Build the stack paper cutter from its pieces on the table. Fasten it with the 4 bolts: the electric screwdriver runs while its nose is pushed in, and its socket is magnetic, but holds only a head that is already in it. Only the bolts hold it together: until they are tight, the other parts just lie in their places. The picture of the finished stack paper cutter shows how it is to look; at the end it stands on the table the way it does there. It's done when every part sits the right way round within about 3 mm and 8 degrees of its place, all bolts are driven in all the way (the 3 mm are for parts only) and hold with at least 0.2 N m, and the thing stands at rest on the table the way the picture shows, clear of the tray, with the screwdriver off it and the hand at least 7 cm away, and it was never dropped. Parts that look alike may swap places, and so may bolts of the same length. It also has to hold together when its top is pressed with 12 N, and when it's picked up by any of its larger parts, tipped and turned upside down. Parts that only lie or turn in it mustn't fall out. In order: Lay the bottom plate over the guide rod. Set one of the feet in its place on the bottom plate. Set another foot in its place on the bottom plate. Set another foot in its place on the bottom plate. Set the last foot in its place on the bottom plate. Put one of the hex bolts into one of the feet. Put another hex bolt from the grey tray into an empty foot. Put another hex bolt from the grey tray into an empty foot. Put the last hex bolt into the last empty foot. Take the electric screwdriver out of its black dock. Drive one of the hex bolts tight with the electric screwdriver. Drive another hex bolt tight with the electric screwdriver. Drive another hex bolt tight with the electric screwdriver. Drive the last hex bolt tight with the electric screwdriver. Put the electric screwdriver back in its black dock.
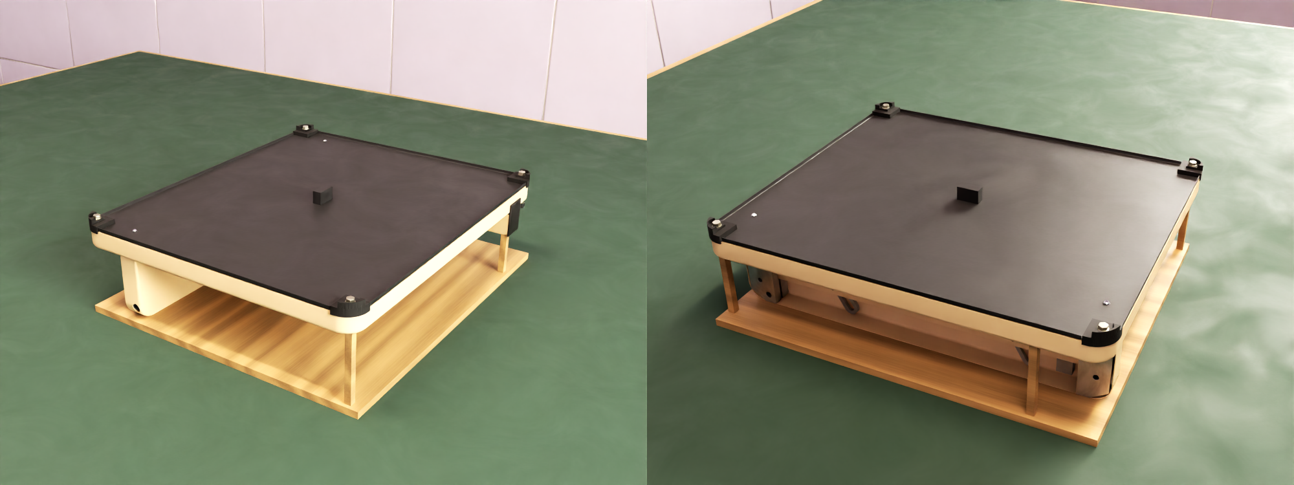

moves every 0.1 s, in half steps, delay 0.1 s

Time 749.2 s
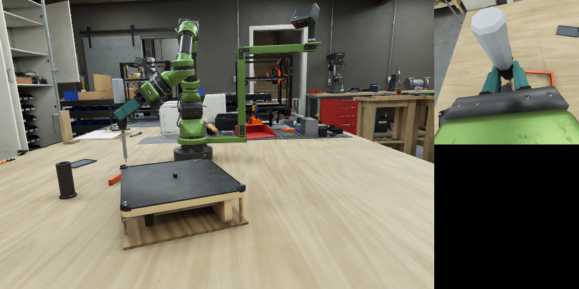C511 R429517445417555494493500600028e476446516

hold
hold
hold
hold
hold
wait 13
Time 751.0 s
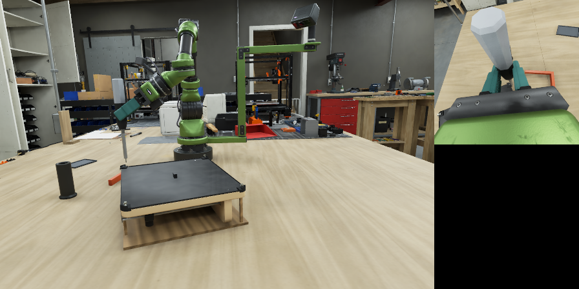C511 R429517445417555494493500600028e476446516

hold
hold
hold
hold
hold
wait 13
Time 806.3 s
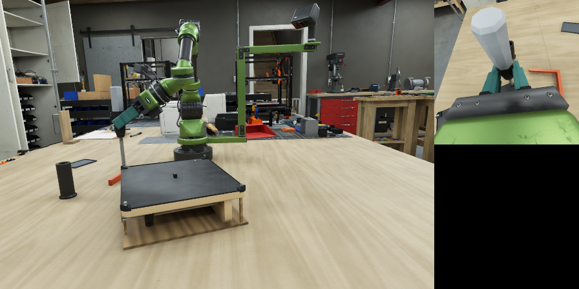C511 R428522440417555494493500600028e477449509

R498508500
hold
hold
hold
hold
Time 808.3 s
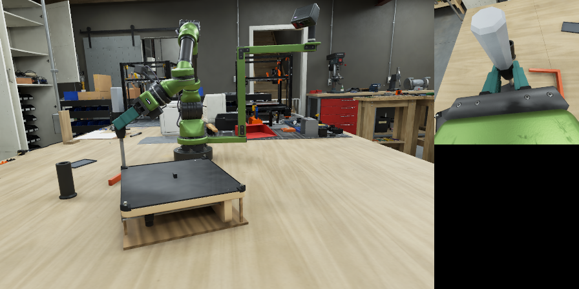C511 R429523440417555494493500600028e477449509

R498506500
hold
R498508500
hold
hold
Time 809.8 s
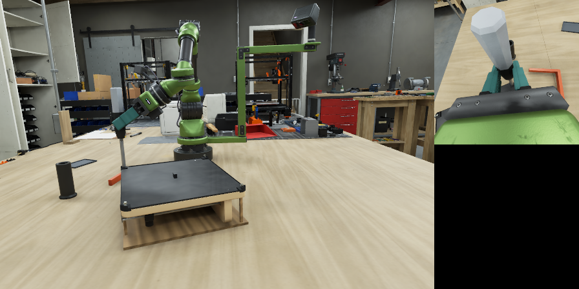C511 R429523440417555494493500600028e477449509

hold
hold
hold
hold
hold
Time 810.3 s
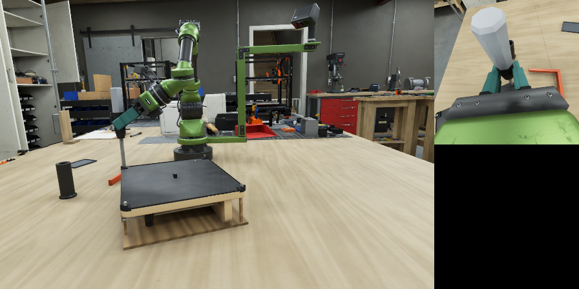C511 R429523440417555494493500600028e477449509

hold
hold
hold
hold
hold
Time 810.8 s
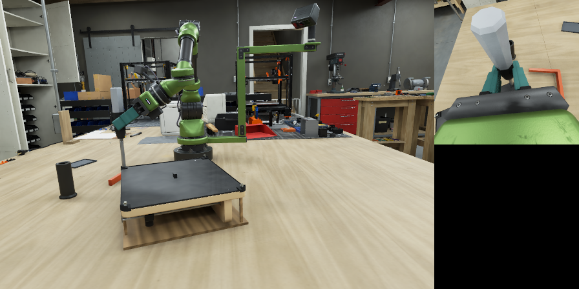C511 R429523440417555494493500600028e477449509

hold
hold
hold
hold
hold
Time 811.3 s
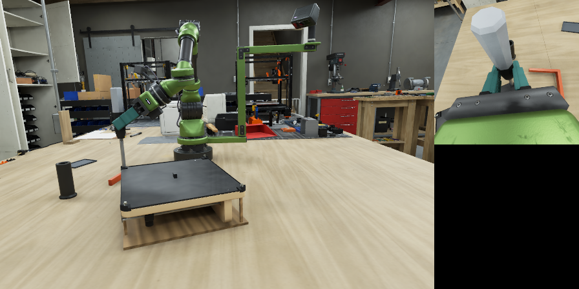C511 R429523440417555494493500600028e477449509

hold
hold
hold
hold
hold
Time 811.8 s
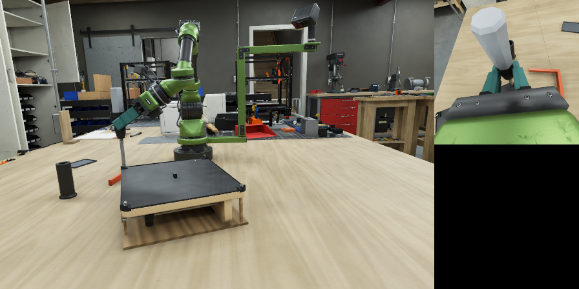C511 R429523440417555494493500600028e477449509

hold
hold
hold
hold
hold
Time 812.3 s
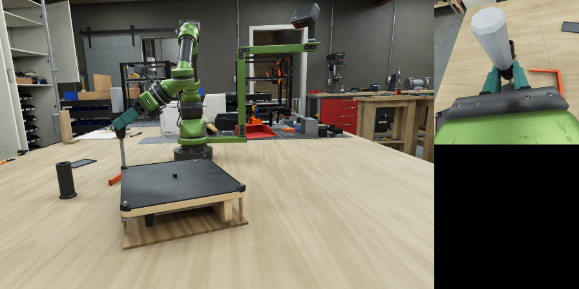C511 R429523440417555494493500600028e477449509

hold
hold
hold
hold
hold
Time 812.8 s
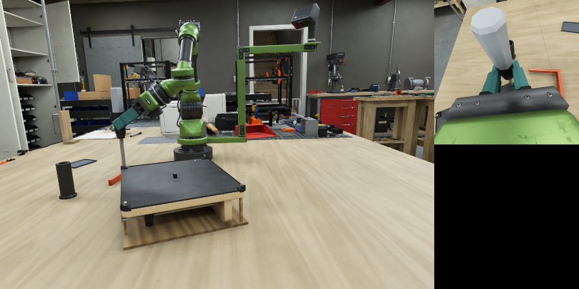C511 R429523440417555494493500600028e477449509

hold
hold
hold
hold
hold
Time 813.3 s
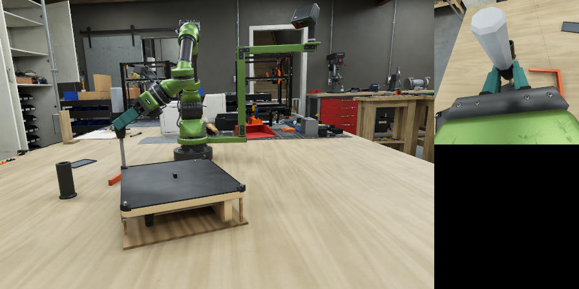C511 R429523440417555494493500600028e477449509

hold
hold
hold
hold
hold
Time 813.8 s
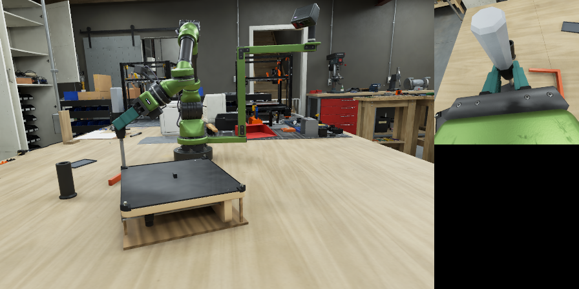C511 R429523440417555494493500600028e477449509

hold
hold
hold
hold
hold
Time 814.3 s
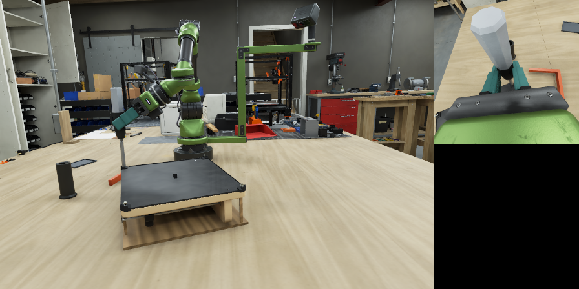C511 R429523440417555494493500600028e477449509

hold
hold
hold
hold
hold
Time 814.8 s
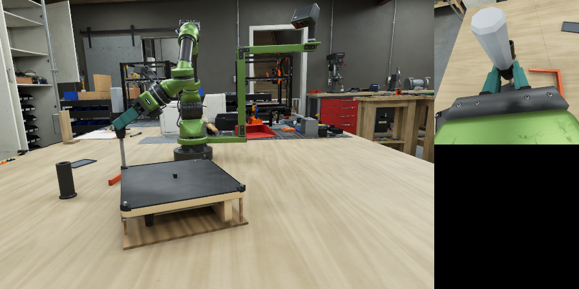C511 R429523440417555494493500600028e477449509

hold
hold
hold
hold
hold
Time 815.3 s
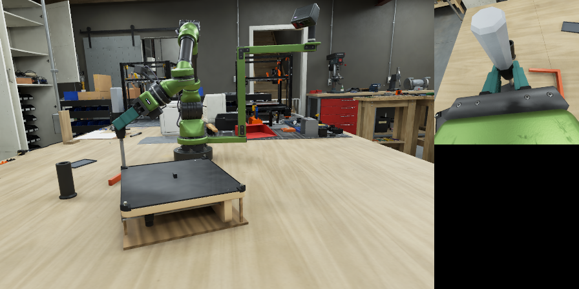C511 R429523440417555494493500600028e477449509

hold
hold
hold
hold
hold
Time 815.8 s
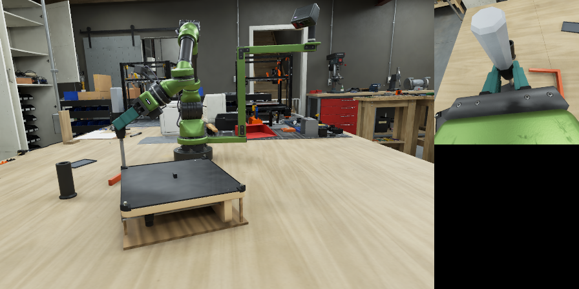C511 R429523440417555494493500600028e477449509

hold
hold
hold
hold
hold
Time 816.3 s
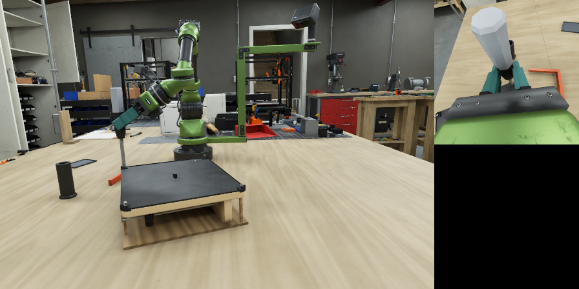C511 R429523440417555494493500600028e477449509

hold
hold
hold
hold
hold
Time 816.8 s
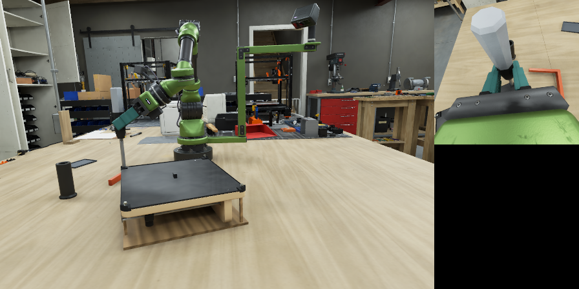C511 R429523440417555494493500600028e477449509

hold
hold
hold
hold
hold
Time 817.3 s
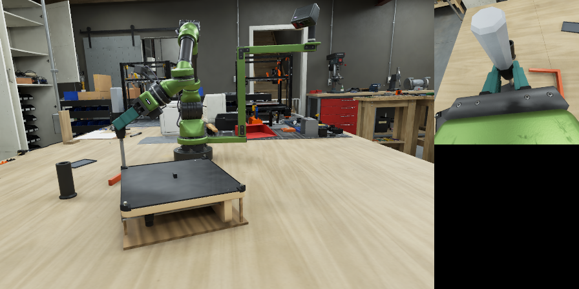C511 R429523440417555494493500600028e477449509

hold
hold
hold
hold
hold
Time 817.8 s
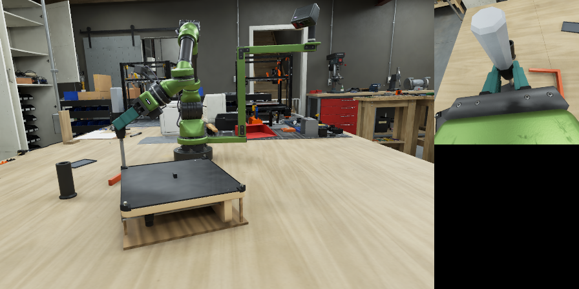C511 R429523440417555494493500600028e477449509

hold
hold
hold
hold
hold
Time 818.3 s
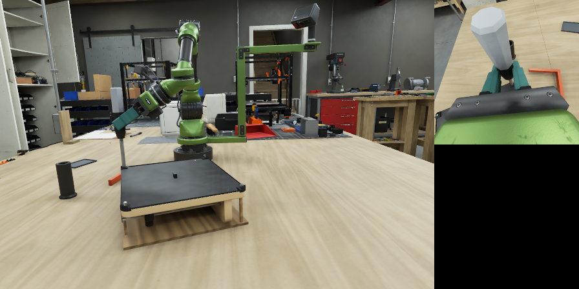C511 R429523440417555494493500600028e477449509

hold
hold
hold
hold
hold
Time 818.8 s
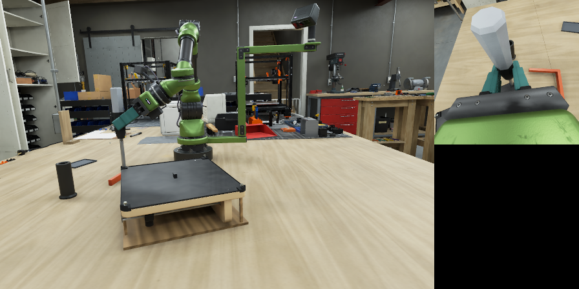C511 R429523440417555494493500600028e477449509

hold
hold
hold
hold
hold
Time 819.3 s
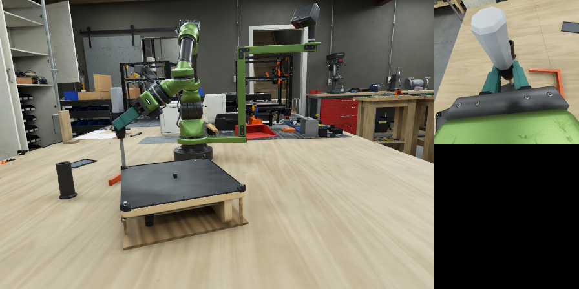C511 R429523440417555494493500600028e477449509

hold
hold
hold
hold
hold
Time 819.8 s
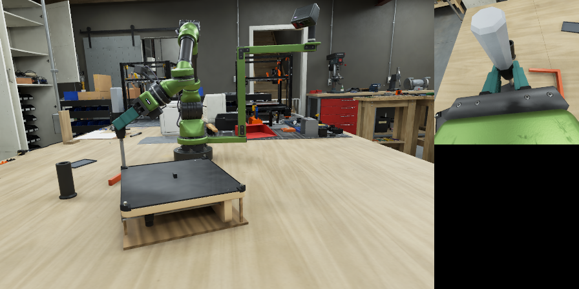C511 R429523440417555494493500600028e477449509

hold
hold
hold
hold
hold
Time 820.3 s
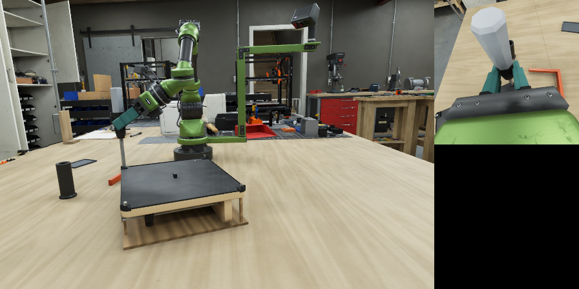C511 R429523440417555494493500600028e477449509

hold
hold
hold
hold
hold
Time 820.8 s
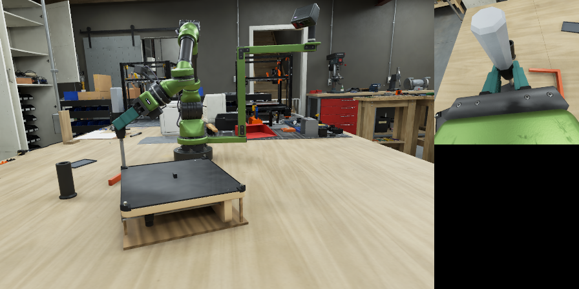C511 R429523440417555494493500600028e477449509

hold
hold
hold
hold
hold
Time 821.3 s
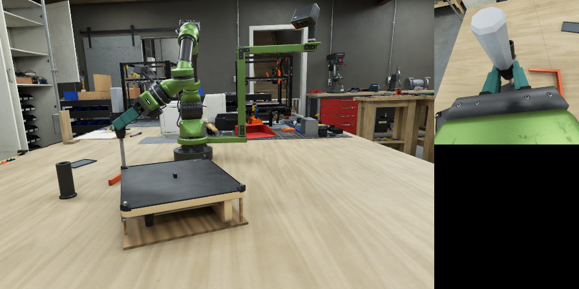C511 R429523440417555494493500600028e477449509

hold
hold
hold
hold
hold
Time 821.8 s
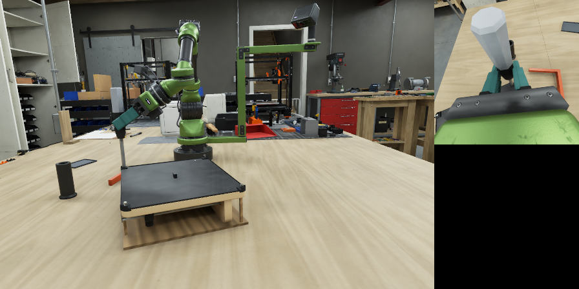C511 R429523440417555494493500600028e477449509

hold
hold
hold
hold
hold
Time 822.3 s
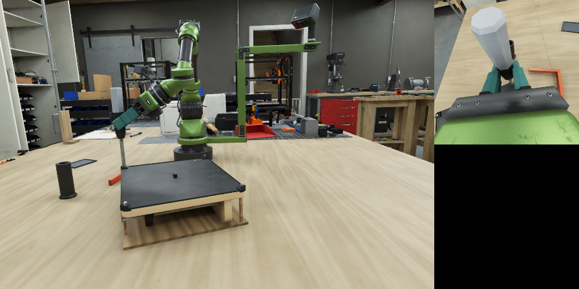C511 R429523440417555494493500600028e477449509

hold
hold
R498502500
R498494500
R498482500
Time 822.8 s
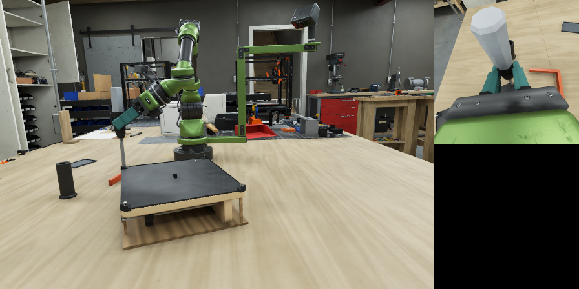C511 R428522440417555494493500600028e477449510

R498466500
R509454504
R529462512
R554478522
R576492536
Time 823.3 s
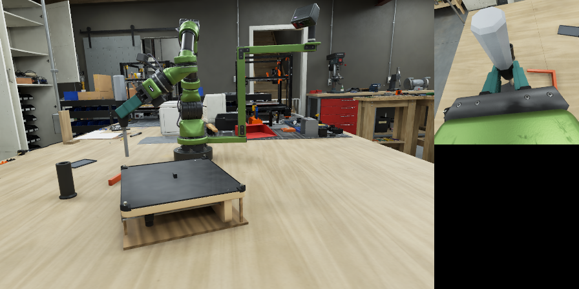C511 R432514442417555494493501600028e477447514

R592500542
R598500541500502500500
R599498539
R597500537
R597500537
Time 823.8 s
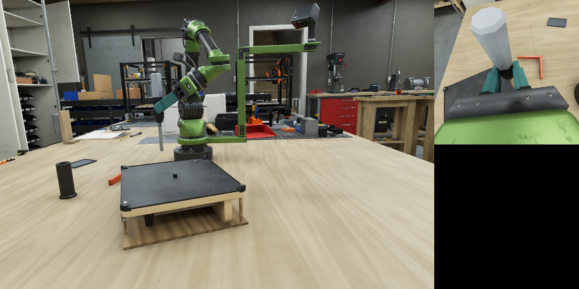C511 R459514454417555494494501600028e480445520

R597500537
R597502539
R595502540502502500500
R577508533
R548518520
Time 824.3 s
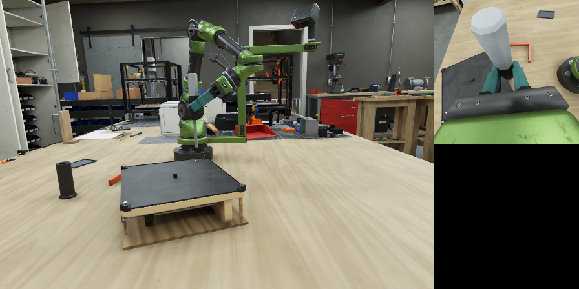C511 R482514463417556495494500600028e485446520

R521520510
hold
R502502500
hold
hold
hold
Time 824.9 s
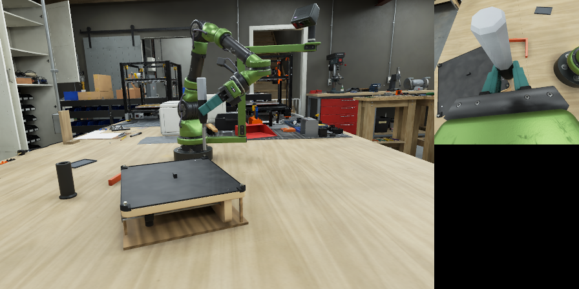C511 R486517465417556496495500600028e488447518

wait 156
R501500496
R500506484
R500510471
R499510476
hold
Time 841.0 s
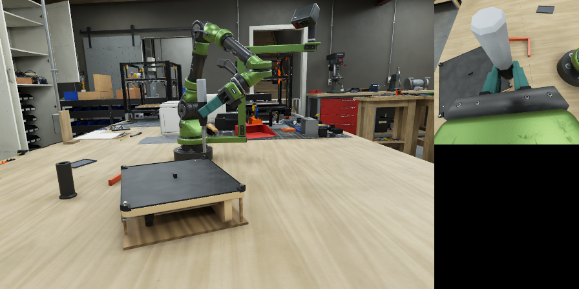C511 R486519461417556496495500600028e490448516

hold
hold
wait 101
R502502498
R502506498
R500506500
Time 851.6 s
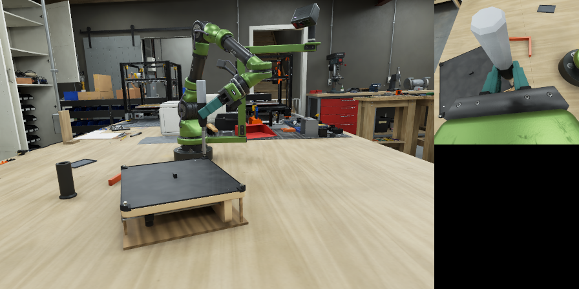C511 R486520460417556495494500600028e490449514

hold
hold
hold
hold
hold
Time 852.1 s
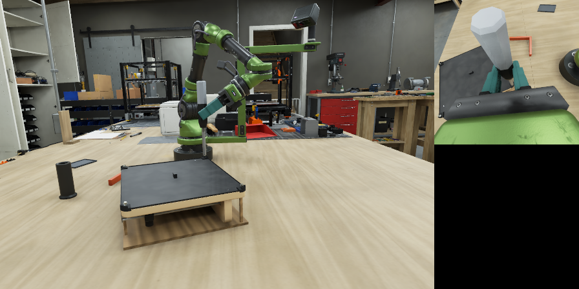C511 R486520460417556495494500600028e490449514

hold
hold
hold
hold
hold
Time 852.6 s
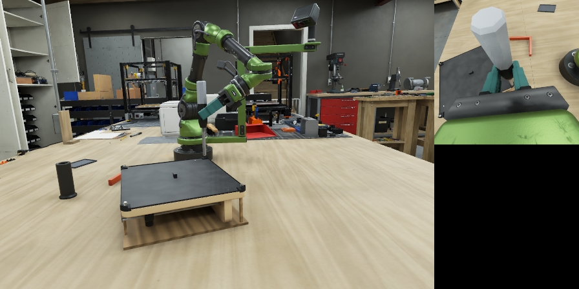C511 R486520460417556495494500600028e490449514

hold
hold
hold
hold
hold
